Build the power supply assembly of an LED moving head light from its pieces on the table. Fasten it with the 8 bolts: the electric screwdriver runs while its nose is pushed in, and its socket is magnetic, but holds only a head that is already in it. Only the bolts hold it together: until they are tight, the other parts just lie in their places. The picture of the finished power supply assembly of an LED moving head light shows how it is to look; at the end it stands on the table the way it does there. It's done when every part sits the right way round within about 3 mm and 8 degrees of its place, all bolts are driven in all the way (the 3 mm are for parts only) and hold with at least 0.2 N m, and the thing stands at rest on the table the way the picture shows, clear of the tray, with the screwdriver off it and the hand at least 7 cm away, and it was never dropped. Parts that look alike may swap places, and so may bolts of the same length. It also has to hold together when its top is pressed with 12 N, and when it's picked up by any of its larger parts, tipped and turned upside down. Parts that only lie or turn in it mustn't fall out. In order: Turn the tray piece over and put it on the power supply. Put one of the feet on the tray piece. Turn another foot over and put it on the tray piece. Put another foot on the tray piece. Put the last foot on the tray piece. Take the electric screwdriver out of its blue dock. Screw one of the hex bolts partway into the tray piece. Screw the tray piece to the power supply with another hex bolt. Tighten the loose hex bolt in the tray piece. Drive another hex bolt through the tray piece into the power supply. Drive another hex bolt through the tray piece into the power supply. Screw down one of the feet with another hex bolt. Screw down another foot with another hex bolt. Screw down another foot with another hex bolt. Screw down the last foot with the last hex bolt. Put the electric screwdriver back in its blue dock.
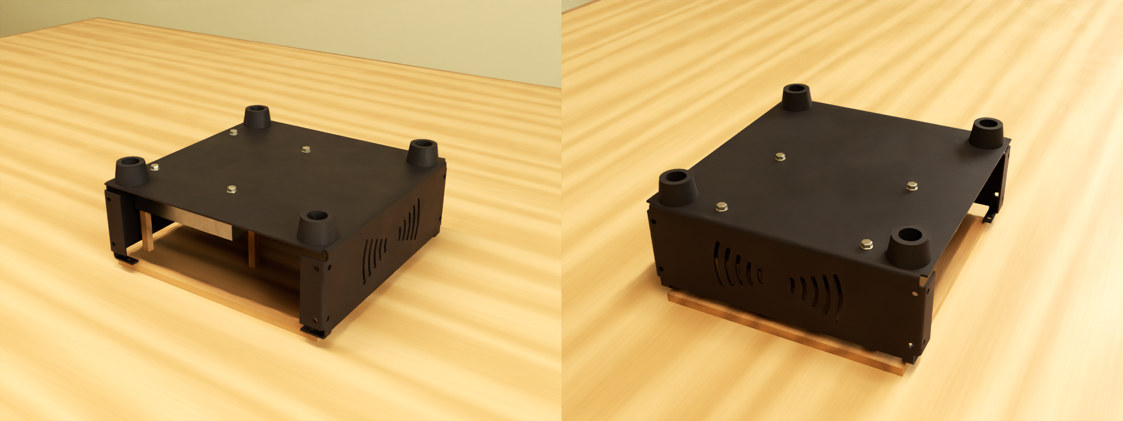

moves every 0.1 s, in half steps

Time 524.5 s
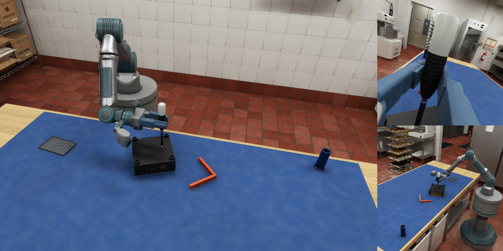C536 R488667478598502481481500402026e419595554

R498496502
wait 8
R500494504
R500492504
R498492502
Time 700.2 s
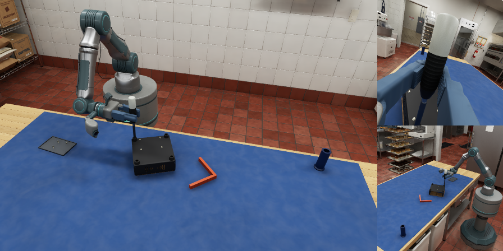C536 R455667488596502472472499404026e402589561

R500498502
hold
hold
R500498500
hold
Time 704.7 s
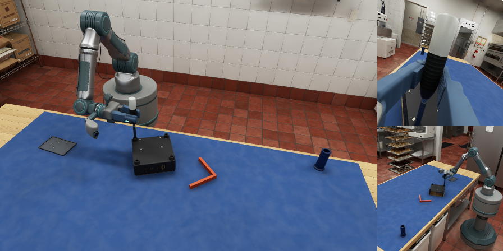C536 R455667488596501472472500404026e402589560

R499498506
hold
R498498504
R496498502
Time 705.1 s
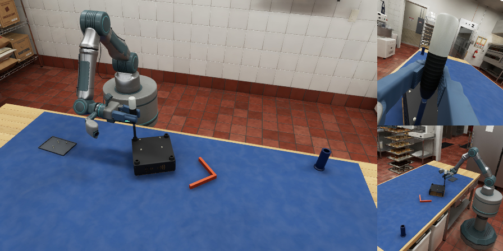C536 R455667488596501472472500404026e402589560

hold
R498500500
R498500498
hold
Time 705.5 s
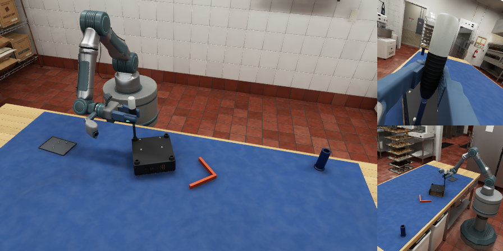C536 R455667488596501472472501404026e402589560

R500498498
R502498500
hold
R502496502
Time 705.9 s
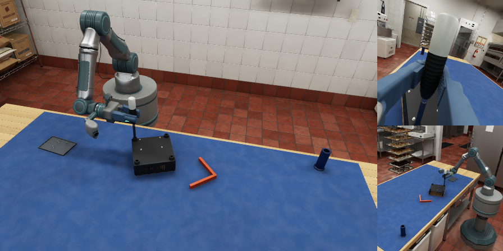C536 R455667488596501472472500404026e402589560

R502496504
R501496506
hold
R500496504
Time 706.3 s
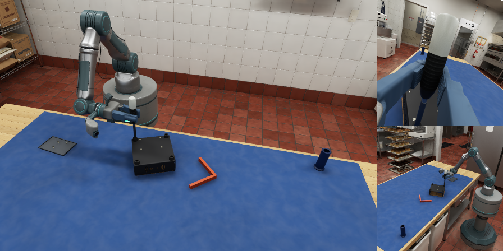C536 R455667488596501472472500404026e402589560

R498498504
R496498502
hold
R498500500
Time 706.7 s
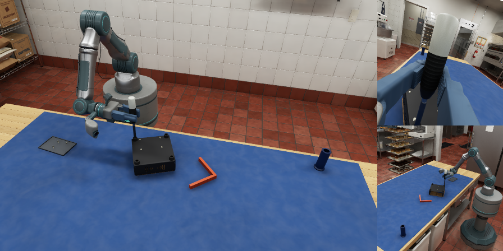C536 R455667488596501472472500404026e402589560

R498500500
R498498498
R500498498
R502496500
